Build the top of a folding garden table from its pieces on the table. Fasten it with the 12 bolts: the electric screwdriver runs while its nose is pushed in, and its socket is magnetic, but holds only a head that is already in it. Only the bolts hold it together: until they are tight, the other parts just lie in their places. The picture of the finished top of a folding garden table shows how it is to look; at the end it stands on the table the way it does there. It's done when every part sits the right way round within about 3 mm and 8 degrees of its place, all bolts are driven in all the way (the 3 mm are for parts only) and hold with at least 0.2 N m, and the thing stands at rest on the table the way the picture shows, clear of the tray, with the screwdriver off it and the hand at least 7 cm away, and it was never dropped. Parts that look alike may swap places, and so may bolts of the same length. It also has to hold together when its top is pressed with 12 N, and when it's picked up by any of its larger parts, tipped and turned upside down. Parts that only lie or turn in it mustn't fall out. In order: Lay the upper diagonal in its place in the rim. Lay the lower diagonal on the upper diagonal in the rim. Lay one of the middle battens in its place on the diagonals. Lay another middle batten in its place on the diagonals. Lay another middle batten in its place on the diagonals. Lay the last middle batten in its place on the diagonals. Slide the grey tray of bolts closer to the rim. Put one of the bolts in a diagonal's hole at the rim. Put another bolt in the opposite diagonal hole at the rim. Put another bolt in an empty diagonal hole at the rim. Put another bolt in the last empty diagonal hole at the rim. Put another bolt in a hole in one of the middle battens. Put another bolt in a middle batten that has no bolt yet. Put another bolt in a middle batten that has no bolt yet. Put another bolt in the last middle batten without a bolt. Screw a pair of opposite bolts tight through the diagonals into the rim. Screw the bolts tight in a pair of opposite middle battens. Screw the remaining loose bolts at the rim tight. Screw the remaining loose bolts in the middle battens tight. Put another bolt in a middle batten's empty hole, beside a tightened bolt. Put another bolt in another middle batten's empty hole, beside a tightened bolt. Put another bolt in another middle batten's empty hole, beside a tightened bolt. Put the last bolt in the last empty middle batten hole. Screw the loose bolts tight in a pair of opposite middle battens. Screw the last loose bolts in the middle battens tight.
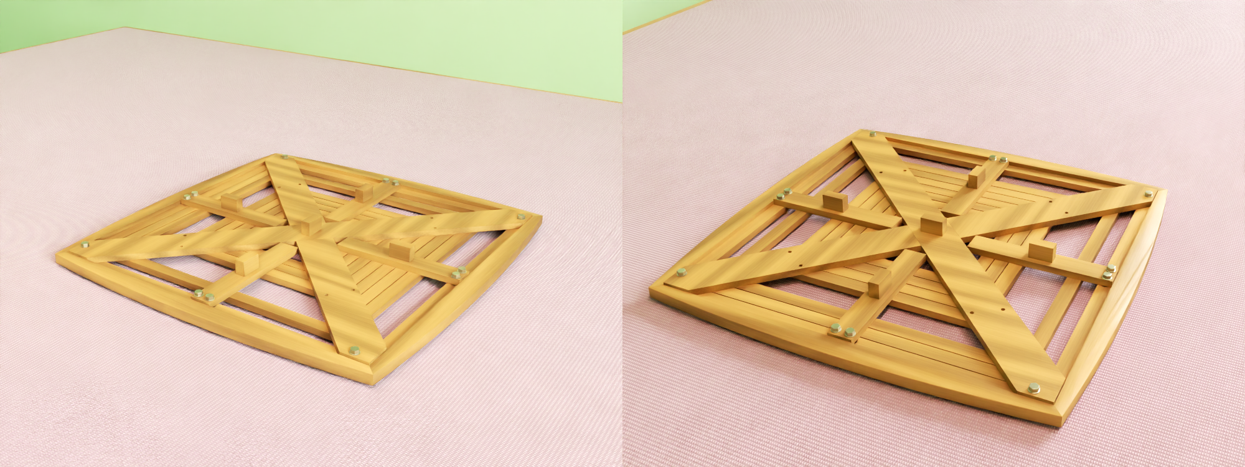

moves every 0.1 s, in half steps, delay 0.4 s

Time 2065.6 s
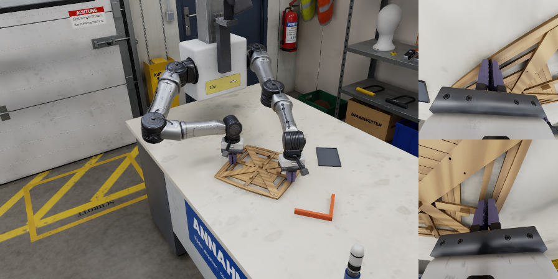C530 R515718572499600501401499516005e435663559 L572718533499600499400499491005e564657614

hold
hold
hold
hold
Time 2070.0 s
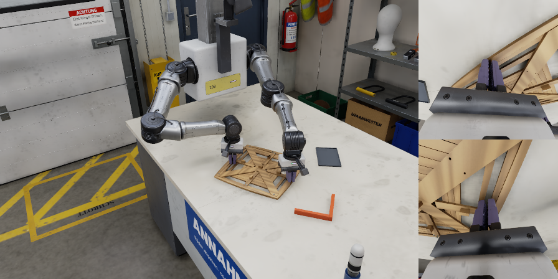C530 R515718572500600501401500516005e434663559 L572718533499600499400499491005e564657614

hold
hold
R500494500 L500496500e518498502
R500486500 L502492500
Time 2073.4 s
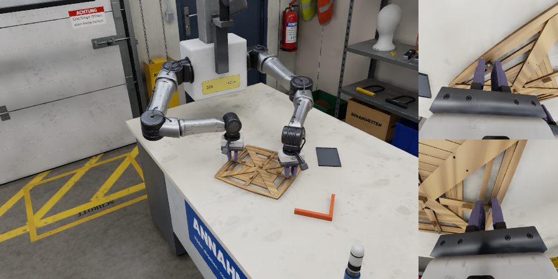C530 R515715572500600502401500516016e434663565 L573715536499600498400499491016e596654614

hold
hold
hold
hold
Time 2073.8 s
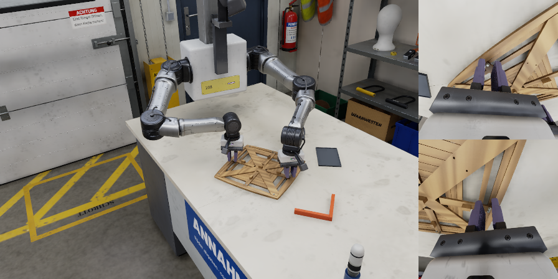C530 R514715572500600502401500517016e433663567 L572715536499600499400499491016e598653612

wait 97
R502504500500488500500 L500502498500496500500
R504506502500474500500 L502506496500492500500
R506508502500464500500 L502508494500490500500
R506510502500458500494 L502508492500488500500
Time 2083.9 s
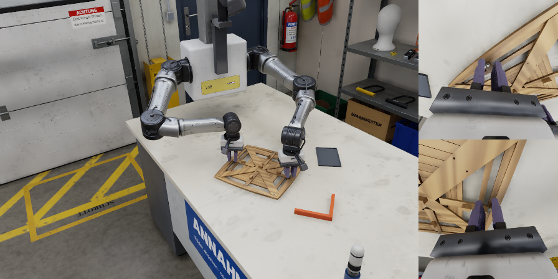C530 R514715572500600502401500517016e433663567 L572715536499600499400499492016e598653612

R506512502500460500500 L502508492500486500500
R504510500500466500490 L502508494500486500494
R504506500500478500500 L502508494500488500500
L502508494500490500490
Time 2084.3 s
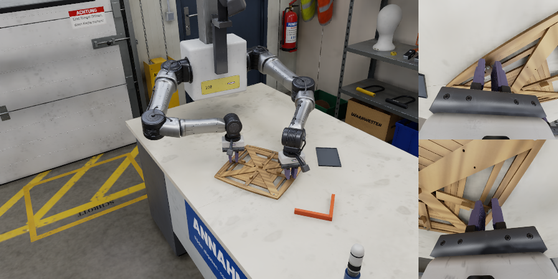C530 R515716572500600502400500491016e435663566 L573717535499600499401499484016e597654612

L502506496500492500500
R500500500500500500500
hold
R500500500500502500500
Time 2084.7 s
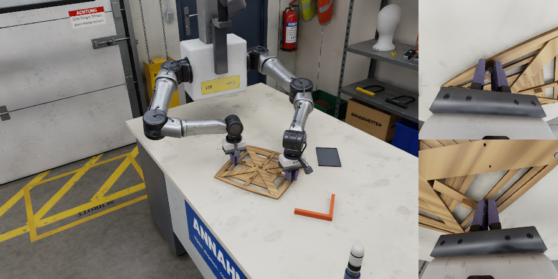C530 R516718572499600501403500474005e435663566 L573718534499600499403499476015e595655611

R494500500500538500500
R488502500500584500500 L500500500500504500500
R484502502500606500500 L494502500500538500500
R484502506500612500500 L488502500500584500500
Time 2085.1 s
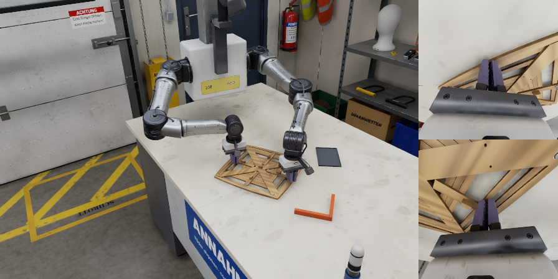C530 R516718572499600501403500474005e436663566 L573719533499600499404499473005e594656611

R486502508500612500500 L484502502500606500500e496496498
R488502510500612500500 L484502506500612500500
R490500514500612500500 L486500508500612500500
R494500514500608500500 L488500510500612500500
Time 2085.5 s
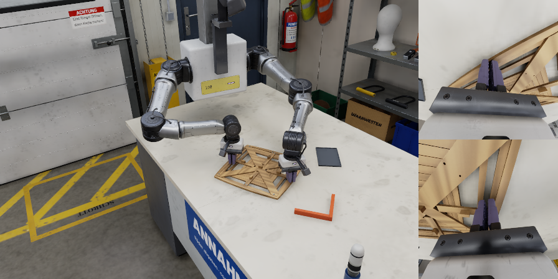C530 R514718572500600502407499536005e433666567 L572719533499600499400499494005e594656611

R496500510500574500500 L492500512500612500500e512494504
R500500504500530500505 L494500514500608500500
R500500500 L498500510500572500500
L500500504500528500500
